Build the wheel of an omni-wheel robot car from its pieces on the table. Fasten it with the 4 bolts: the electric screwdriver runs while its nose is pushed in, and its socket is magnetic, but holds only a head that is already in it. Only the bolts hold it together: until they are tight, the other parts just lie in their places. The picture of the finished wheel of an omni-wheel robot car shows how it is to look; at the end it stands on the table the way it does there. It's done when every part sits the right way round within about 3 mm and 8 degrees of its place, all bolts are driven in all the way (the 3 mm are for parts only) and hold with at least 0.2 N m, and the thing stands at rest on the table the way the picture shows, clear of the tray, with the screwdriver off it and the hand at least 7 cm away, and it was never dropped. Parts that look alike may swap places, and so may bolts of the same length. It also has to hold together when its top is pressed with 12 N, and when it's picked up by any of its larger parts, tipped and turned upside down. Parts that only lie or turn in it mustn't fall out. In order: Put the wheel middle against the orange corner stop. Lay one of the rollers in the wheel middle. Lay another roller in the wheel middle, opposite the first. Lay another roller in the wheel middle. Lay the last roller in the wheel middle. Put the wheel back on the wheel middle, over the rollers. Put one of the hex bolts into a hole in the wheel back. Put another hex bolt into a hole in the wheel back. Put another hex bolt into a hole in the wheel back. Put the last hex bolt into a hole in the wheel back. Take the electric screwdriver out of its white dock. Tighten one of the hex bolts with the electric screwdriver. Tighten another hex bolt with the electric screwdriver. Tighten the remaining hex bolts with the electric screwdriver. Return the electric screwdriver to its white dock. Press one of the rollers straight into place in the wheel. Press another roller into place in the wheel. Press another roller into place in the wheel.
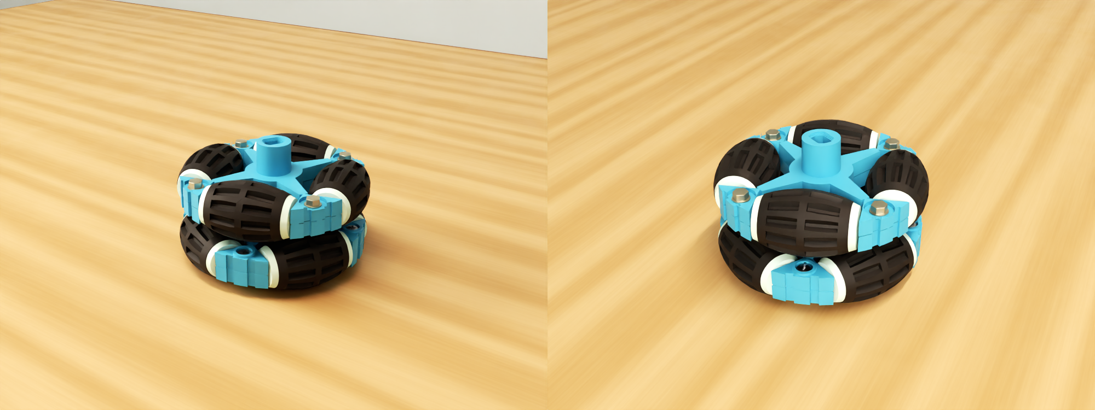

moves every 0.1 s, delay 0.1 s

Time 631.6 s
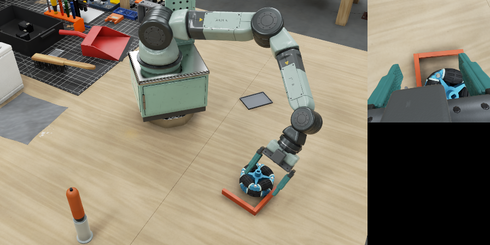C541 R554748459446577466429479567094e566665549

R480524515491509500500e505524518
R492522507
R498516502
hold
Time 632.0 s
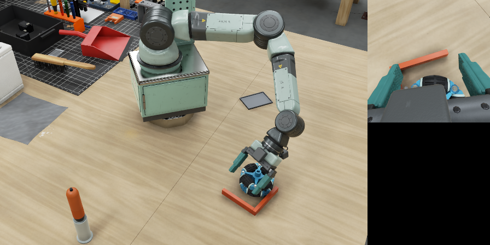C541 R545756465441572463439490579094e569674557

hold
R500500500
hold
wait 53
R500498500
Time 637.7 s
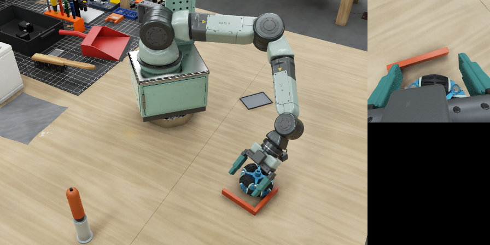C541 R545758465441572464439489578094e569675557

R500492501500500499500
R502483503501500498500
R508474507504500493500
R514469512508500488500
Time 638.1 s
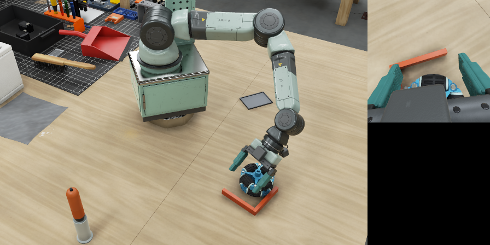C541 R545753466443574464439490578094e569671557

R521468518512500482500
R525470522514500478500e479434490
R529472523515501476500
R529474522515500477500
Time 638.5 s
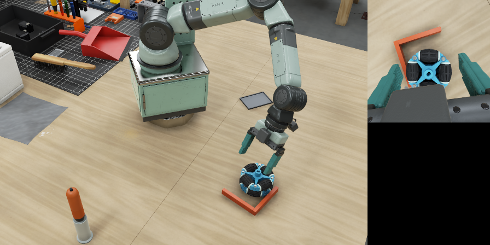C541 R555740474466592478436494577094e563646555

R527474520514500478500
R523479517512500482500
R517484511509500486500
R511490507506500491500
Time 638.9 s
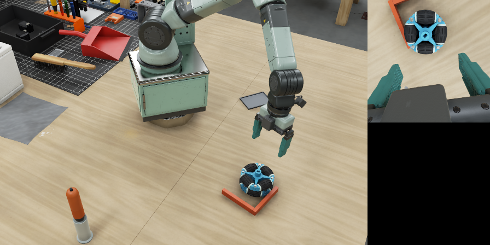C541 R564731481492600495435499576094e551626549

R504496503
R501499501
hold
hold
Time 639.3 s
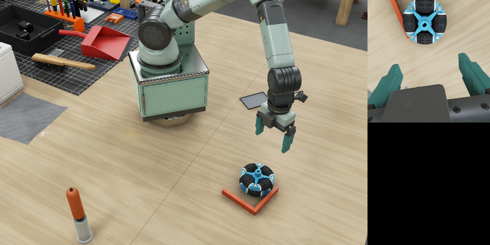C541 R567728483500600500435500576094e547622547

hold
hold
hold
hold
